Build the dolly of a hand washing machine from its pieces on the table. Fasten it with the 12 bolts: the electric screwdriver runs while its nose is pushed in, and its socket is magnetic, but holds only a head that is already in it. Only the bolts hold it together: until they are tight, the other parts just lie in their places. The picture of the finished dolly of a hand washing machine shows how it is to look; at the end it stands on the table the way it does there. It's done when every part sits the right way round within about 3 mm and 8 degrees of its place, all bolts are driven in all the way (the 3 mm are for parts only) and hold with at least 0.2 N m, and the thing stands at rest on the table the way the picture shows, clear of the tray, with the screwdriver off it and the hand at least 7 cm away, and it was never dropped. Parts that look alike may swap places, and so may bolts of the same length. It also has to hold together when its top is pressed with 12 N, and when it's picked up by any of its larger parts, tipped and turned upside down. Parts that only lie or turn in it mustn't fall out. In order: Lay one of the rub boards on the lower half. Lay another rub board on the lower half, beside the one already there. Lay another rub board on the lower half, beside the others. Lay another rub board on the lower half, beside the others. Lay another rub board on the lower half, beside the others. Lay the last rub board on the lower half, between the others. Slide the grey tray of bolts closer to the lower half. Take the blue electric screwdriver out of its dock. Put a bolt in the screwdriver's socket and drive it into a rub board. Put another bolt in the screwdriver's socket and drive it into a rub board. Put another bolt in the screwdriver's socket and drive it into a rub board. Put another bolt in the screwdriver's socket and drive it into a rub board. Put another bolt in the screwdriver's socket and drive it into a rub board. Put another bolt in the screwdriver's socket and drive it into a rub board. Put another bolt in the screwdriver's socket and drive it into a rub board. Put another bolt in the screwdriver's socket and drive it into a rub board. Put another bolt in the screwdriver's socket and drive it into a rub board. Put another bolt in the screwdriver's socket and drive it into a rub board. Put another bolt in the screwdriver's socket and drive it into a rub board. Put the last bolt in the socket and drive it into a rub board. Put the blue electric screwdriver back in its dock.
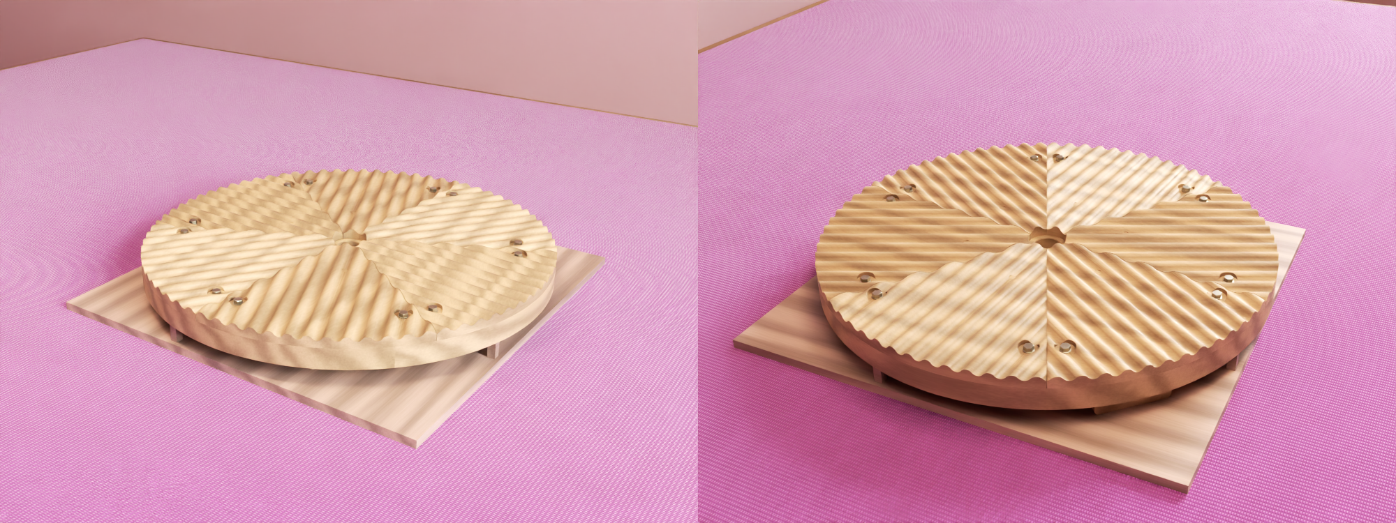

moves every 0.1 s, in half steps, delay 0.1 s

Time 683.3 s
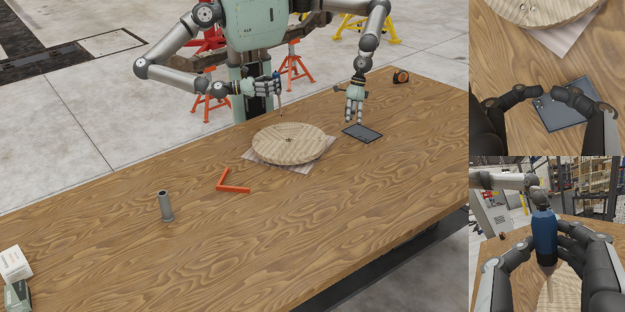C532 R520690685600496501502509400025t500477645i523520647m500519646r477519646e382674721 L594735671473592472506530595008t500514629i523398629m500488631r477398629e642648758

R489526538484468504500 L547528502504532461500
R494536526489478501500 L540536503506526469500
R497540515496488500500 L524544503504516482500
R501536506 L508548502500506491500
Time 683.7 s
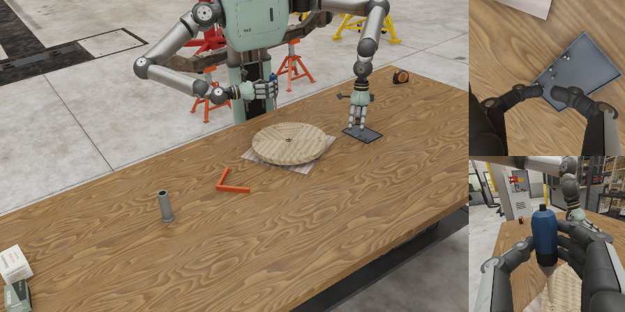C532 R518697692597499522522500403025t500477645i523520647m500519646r477519646e384673718 L604743672491597479533523591008t500514629i523398629m500488631r477398629e638646751

R500532504 L502540504500502496500
R501520502498500501500 L499526503
R501508502
R499502503 L499502503
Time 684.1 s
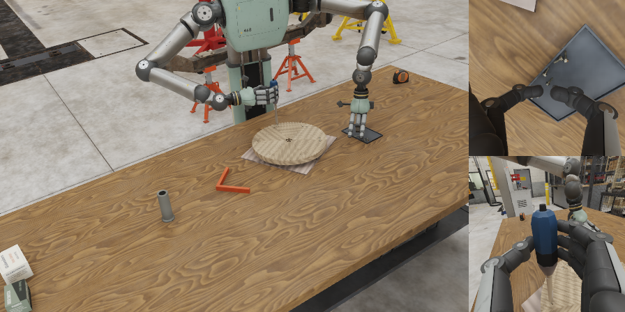C532 R518703692597500523523499403025t500477645i523520647m500519646r477519646e385676718 L604751672494598480536521591008t500514629i523398629m500488631r477398629e637650749

hold
hold
hold
hold
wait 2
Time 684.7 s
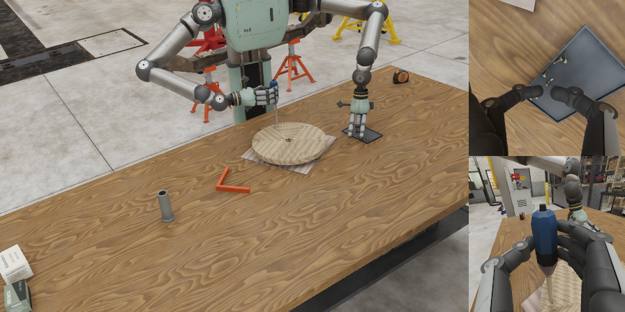C532 R518704692597500523523499403025t500477645i523520647m500519646r477519646e385676718 L604751672494598479536522591008t500514629i523398629m500488631r477398629e637650749

hold
hold
hold
hold
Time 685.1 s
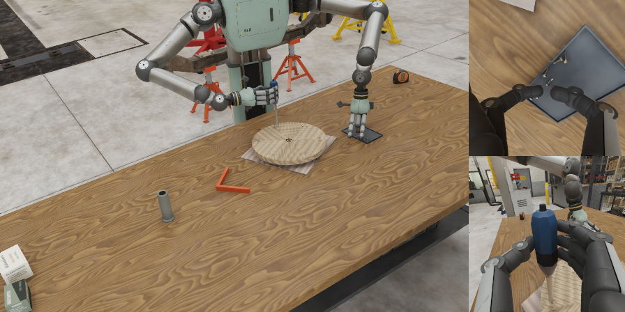C532 R518704692597500523523499403025t500477645i523520647m500519646r477519646e385676718 L604751672494598479536522591008t500514629i523398629m500488631r477398629e637650749

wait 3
R500498500
R502500499
R504502498
R503502501
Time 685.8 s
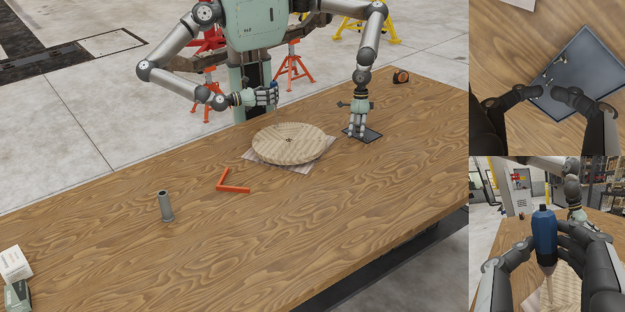C532 R518704692597500523523499403025t500477645i523520647m500519646r477519646e386676718 L604751672494598479536522591008t500514629i523398629m500488631r477398629e637650749

hold
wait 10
R499498503
R498504505
R498510505
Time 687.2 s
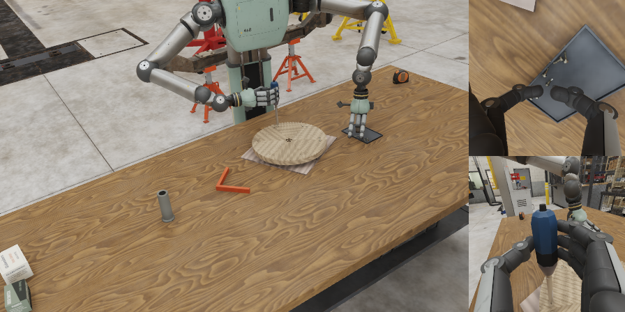C532 R519704692597500523523499403025t500477645i523520647m500519646r477519646e386676717 L604751672494598479536522591008t500514629i523398629m500488631r477398629e637650749

R499508503
hold
R500498500
hold
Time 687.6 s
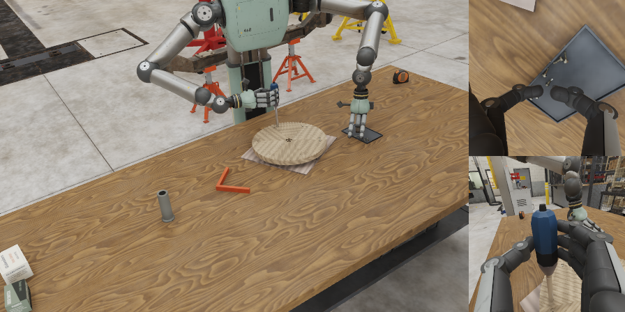C532 R519706692597500523523499403025t500477645i523520647m500519646r477519646e386677718 L604751672494598479536522591008t500514629i523398629m500488631r477398629e637650749

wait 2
R499498503
R499502503499500503500
R499506503
R499506503499500503500
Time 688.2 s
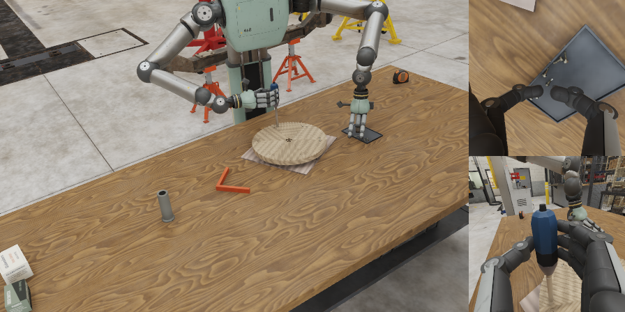C532 R519707692597501523523499403025t500477645i523520647m500519646r477519646e386677717 L604751672494598479536522591008t500514629i523398629m500488631r477398629e637650749

hold
hold
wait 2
R498508501
hold
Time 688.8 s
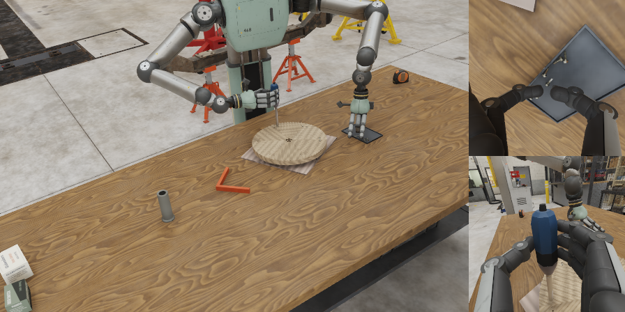C532 R519707692597501523523499403025t500477645i523520647m500519646r477519646e386677717 L604751672494598479536522591008t500514629i523398629m500488631r477398629e637650749

R498510501
L501500502
R499508503 L501508502
R499510503 L501514502
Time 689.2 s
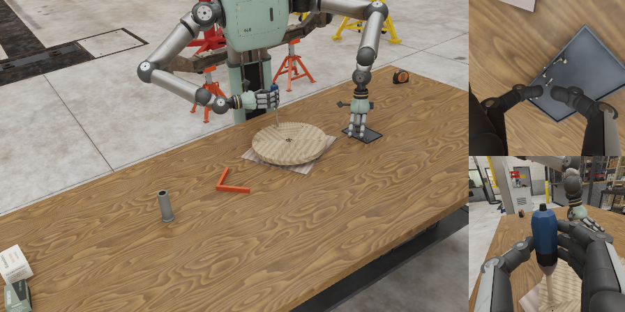C532 R519708692597501523523499403025t500477645i523520647m500519646r477519646e387677717 L604751672494598479536522591008t500514629i523398629m500488631r477398629e637650749

L501516502
R496510502 L501516502
R496510502 L501514502
L500510500e496500493
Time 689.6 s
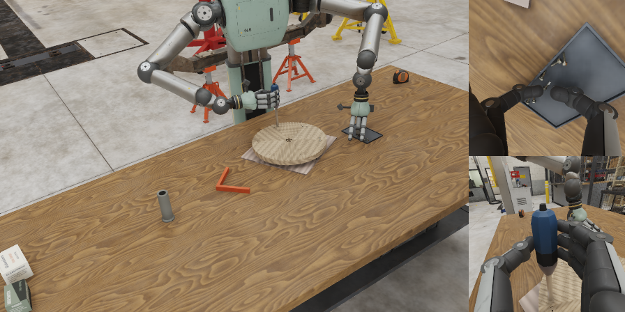C532 R519708692597501523523499403025t500477645i523520647m500519646r477519646e387678717 L605754672494598479535522591008t500514629i523398629m500488631r477398629e636652748

L498506501
R498510501 L498502501
R498510501 L500504504502500499500
L502502508504500498500
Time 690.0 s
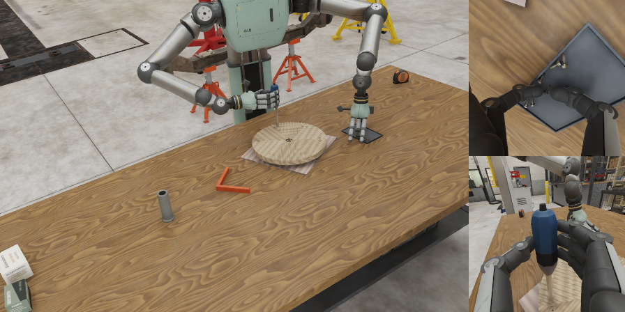C532 R519708692597501523523499403025t500477645i523520647m500519646r477519646e387678717 L605756672494598479536522591008t500513629i523398629m500488631r477398629e636652748

R496510502 L503502510503500494500t500501501
L502502508501500490500t500502501
R496510502 L501504506502500492500
L500504504504500495500
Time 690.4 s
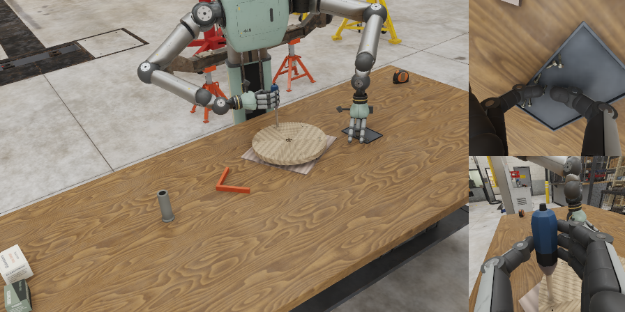C532 R519708692597501523523499403025t500477645i523520647m500519646r477519646e387678717 L605756673498598481537518591007t500513628i523398629m500488631r477398629e635652746

R498510501 Lt500503502
hold
Lm500501500
Lt500498502m500504500
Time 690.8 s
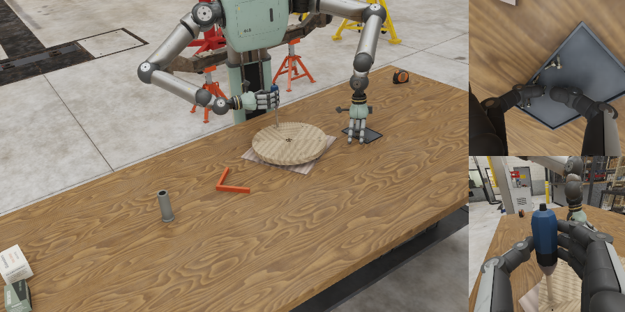C532 R519708692597501523523499403025t500477645i523520647m500519646r477519646e387678717 L605756673500599483537516592007t500513628i523398629m500488631r477398629e634652745

R498510501 Lt500497501m500505500
Lt500497501m500505500
Lt500497501m500505500
R496512502 L500502500t500497501
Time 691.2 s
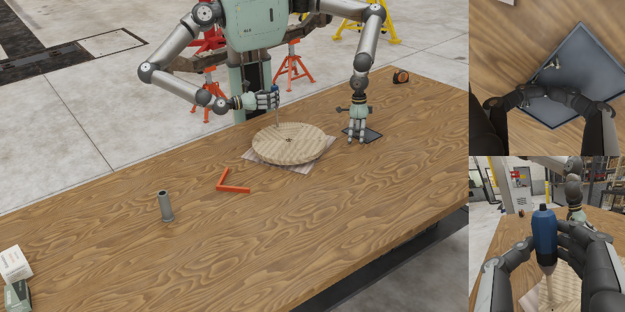C532 R519709692597501523523499403025t500477645i523520647m500519646r477519646e387678717 L605756674500599483537516592000t500510628i523398629m500492631r477398629e634652745

Lt500497501
Lt500500499i500501501m500504497
Lt500498498i500505504m500509494r500503503
R498510501 L500500500t500495496i500506505m500513491r500507505
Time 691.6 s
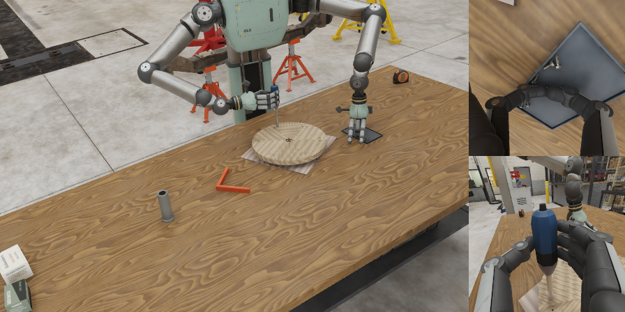C532 R519709692597501523523499403025t500477645i523520647m500519646r477519646e387678717 L605756673500599483537516592000t500508628i523398629m500493631r477398629e634652745

L501496502i500506505r500508506
L499488503i500506505m500512493r500506505
L498480501i500507505r500507505
L500474500i500507505
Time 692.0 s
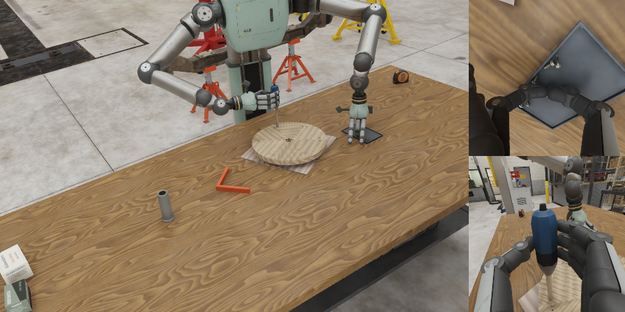C532 R519709692597501523523499403025t500477645i523520647m500519646r477519646e387678717 L605756674500599483537515592000t500509628i523404635m500495630r477405635e634651745

R496510502 L500470500i500507504r500507504
L499476503t500493496i500507504r500507504
Li500507504r500507504
R498512501 L500498500i500507504r500507504
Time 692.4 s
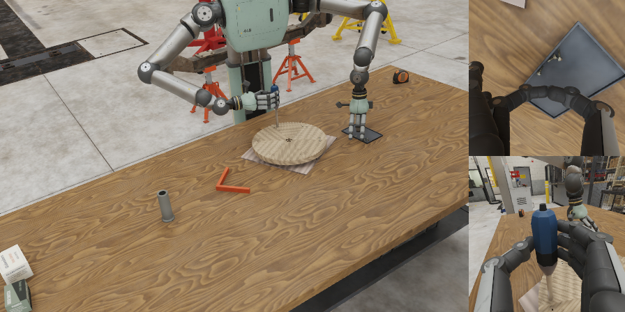C532 R519709692597501523523499403025t500477645i523520647m500519646r477519646e387678717 L605750673500599483537516592000t500509628i523413640m500495630r477413640e635649746

Li500507503r500506503
hold
Ri500481492m500480491 Lt500493495i500503501
Rm500480492 Lm500510494r500502501
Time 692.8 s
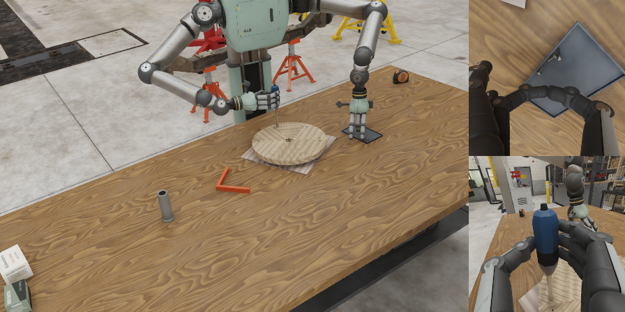C532 R519709692597501524524499403025t500477644i523520647m500520647r477520646e387678717 L605750673500599483537516592000t500509629i523421644m500495630r477420644e635649746

Ri500482493
Rm500481493
hold
hold
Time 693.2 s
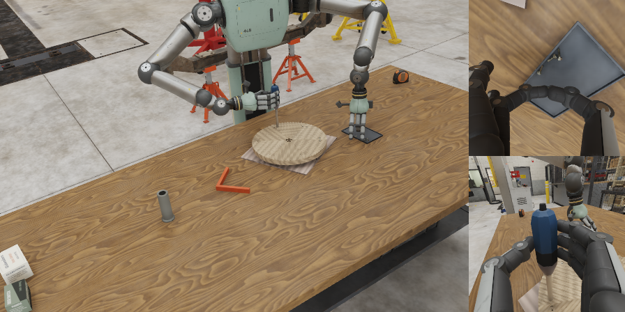C532 R519709692597501523523499403025t500477645i523520647m500519646r477519646e387678717 L605750673500599483537516592000t500509629i523422645m500495630r477422645e635649746

hold
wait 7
R496502502
R496490502 Lm500509495
R496476502
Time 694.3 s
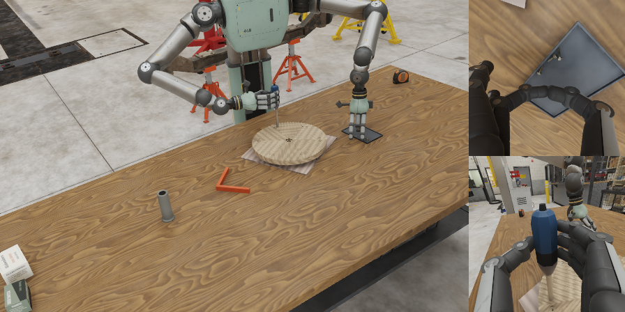C532 R519708692597501523523499403025t500477645i523519647m500519646r477519646e387678717 L605750673500599483537516592000t500509629i523422645m500495630r477422645e635649746

R496464502
R503444496502506499500i500483494 Lt500493494
R508434489506514499500
R514444476511526496500
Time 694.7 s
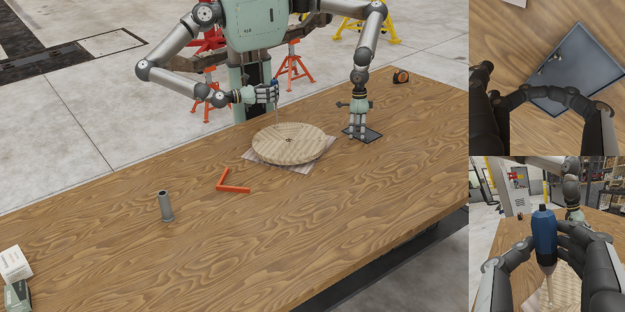C532 R519700691598502520520501402025t500477645i523519647m500519646r477519646e385675718 L605750673500599483537516592000t500509628i523422645m500495630r477422645e635649746

R521464459519540492500e499512514
R524484453522546490500
R526488452524546489500
R525488450523548488500
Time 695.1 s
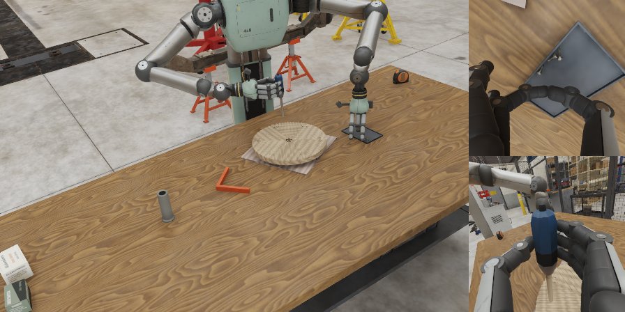C532 R524693681600496491492514401025t500477645i523519647m500519646r477519646e384677721 L605750673500599483537516592000t500509628i523422645m500495630r477422645e635649746

R526488452521548484500 L499498503
R528488451522548481500
R529486450522546481500
R528488451519544481500
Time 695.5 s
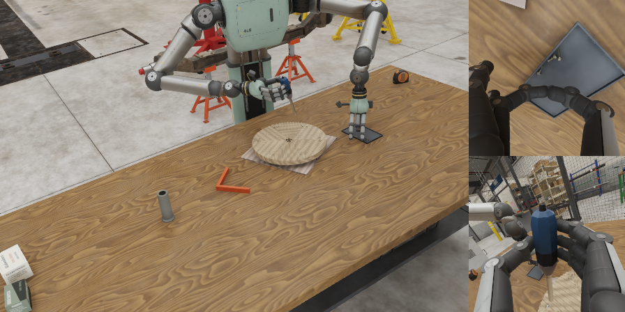C532 R530690669589489457462533413025t500477645i523519647m500519646r477519646e391691725 L605750673500599483537516592000t500509628i523422645m500495630r477422645e635649746

R525490454517540481500 Lm500509496
R520492466514534483500e578562514 Lt500492494
R514492479509524488500
R508494489506512494500
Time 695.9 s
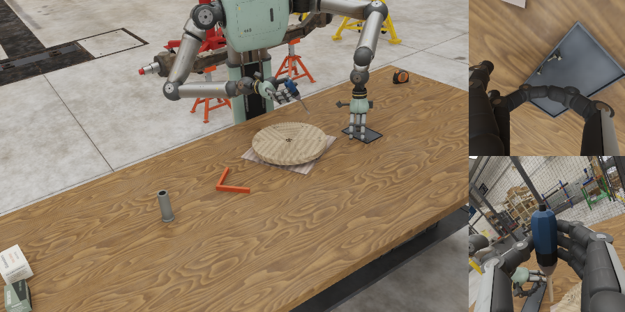C532 R534688659573485433446548431025t500477645i523519647m500519646r477519646e408706729 L605750673500599483537516592000t500509629i523422645m500495631r477422645e635649746

hold
R500498500499502498500
Lm500508496
Rt500532485 Lt500492493
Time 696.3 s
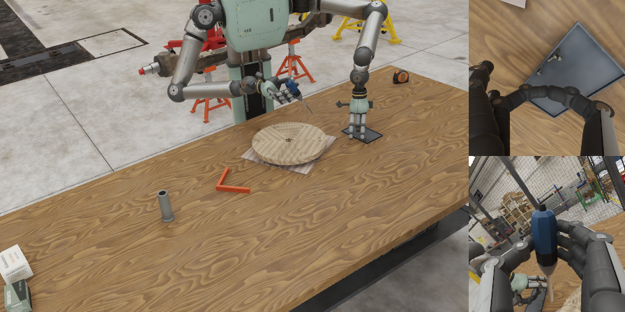C532 R535688658570484430445550433025t500477645i523519647m500519646r477519646e412709729 L605750673500599483537516592000t500509629i523422645m500495631r477422645e635649746

Lt500494494m500506497
Lt500496497i500497499m500502499r500497498
Lt500497497i500492496r500492496
Li500490495r500490495
Lt500496497i500491495m500503499r500491495
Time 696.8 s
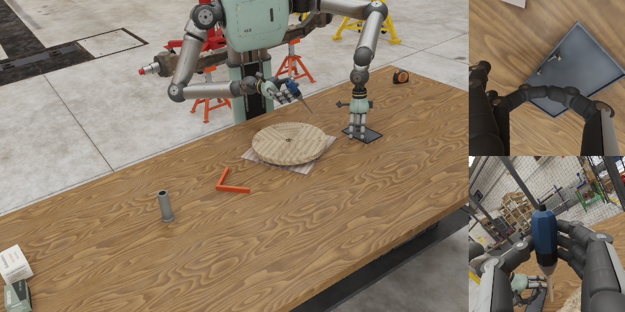C532 R535688658570484430444550433025t500477645i523519647m500519646r477519646e412709730 L605750673500599483537516592000t500509628i523417643m500495631r477417643e635649746

Li500495497
Lt500495496i500499500m500504498r500499499
Lt500494496i500502501m500506498r500501501
Lt500493495i500503502r500503502
Li500503502m500507497r500504502
Li500504502m500508496
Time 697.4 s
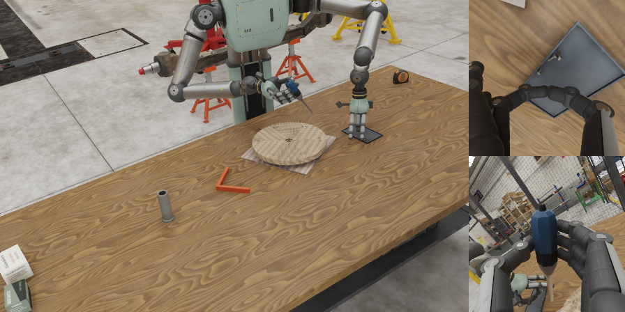C532 R535688658570484430444550433025t500477645i523519647m500519646r477519646e412709730 L605750673500599483537516592000t500509629i523413640m500495631r477412640e635649746

Lt500492494i500504502m500509496r500504502
Li500504502r500504502
Lt500495496m500504499r500502501
Lt500496497i500498499m500503499r500497499
Li500494497r500494497
Li500493496r500493496
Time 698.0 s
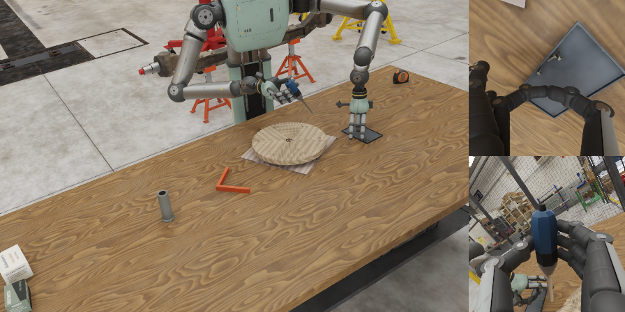C532 R535688658570484430444550433025t500477645i523519647m500519646r477519646e412709730 L605750673500599483537516592000t500509629i523417643m500495631r477417643e635649746

Li500494496r500495497
Li500496497r500496497
hold
Li500498499r500498499
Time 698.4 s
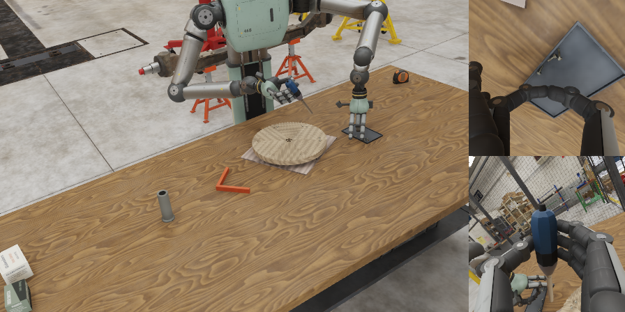C532 R535688658570484430444550433025t500477645i523519647m500519646r477519646e412709730 L605750673500599483537516592000t500509629i523410639m500495631r477410639e635649746

hold
hold
Ri500484494
Lr500499499
hold
hold
Lr500501500
Lr500501500
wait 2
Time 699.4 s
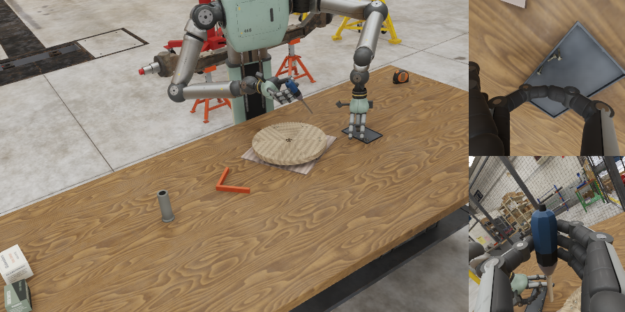C532 R535688658570484430444550433025t500477645i523519647m500519646r477519646e412709730 L605750673500599483537516592000t500509629i523408638m500495631r477408637e635649746

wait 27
L501498502
L506504506502500499500
L513508511504500498500
L514512513505500497500
L514514513504500495500
